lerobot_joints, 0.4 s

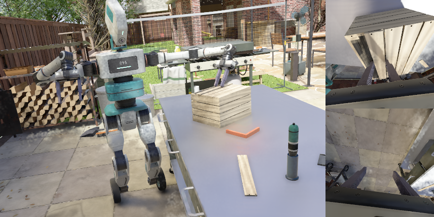R joints 82 73 -57 117 -104 95 -130, 489 -374 1045, 49 -9 -87, 18 98 0, 100. L joints 89 79 -81 53 -59 95 86, 453 558 967, 25 -52 -82, 93 35 7, 41. Torso joints 325. Base. Camera 2030 -304 1380, -92 27 -29, 31 94 -11
{"right_j1.pos": 82.1, "right_j2.pos": 72.9, "right_j3.pos": -56.8, "right_j4.pos": 116.9, "right_j5.pos": -104.3, "right_j6.pos": 95.2, "right_j7.pos": -130.5, "right_grip.pos": 78, "left_j1.pos": 88.7, "left_j2.pos": 78.9, "left_j3.pos": -81.5, "left_j4.pos": 52.7, "left_j5.pos": -59.1, "left_j6.pos": 94.8, "left_j7.pos": 86.3, "left_grip.pos": 32, "t1.pos": 324.8, "forward.pos": 0.0, "left.pos": 0.0, "turn_left.pos": 0.0}

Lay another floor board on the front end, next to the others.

{"right_j1.pos": 82.1, "right_j2.pos": 72.8, "right_j3.pos": -56.8, "right_j4.pos": 117.0, "right_j5.pos": -104.3, "right_j6.pos": 95.2, "right_j7.pos": -130.5, "right_grip.pos": 78, "left_j1.pos": 88.2, "left_j2.pos": 78.8, "left_j3.pos": -81.5, "left_j4.pos": 52.6, "left_j5.pos": -58.7, "left_j6.pos": 94.4, "left_j7.pos": 86.1, "left_grip.pos": 43, "t1.pos": 324.8, "forward.pos": 0.0, "left.pos": 0.1, "turn_left.pos": 0.0}
